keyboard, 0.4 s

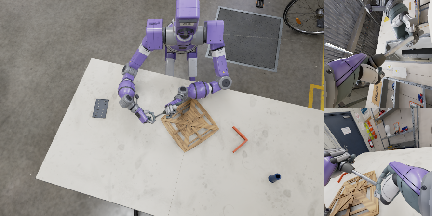R -98 1564 614, 81 58 14, 16 0 -99, 0, tips 18 40 106, 19 53 107, 7 45 65, -10 43 57. L 6 1461 564, 5 5 -100, 74 67 7, 0, tips 35 -62 104, 20 -36 69, 5 -35 69, -9 -32 64. Base. Camera 1689, -3 92 40, 100 3 0

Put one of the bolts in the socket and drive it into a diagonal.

R> d1 r1 s1
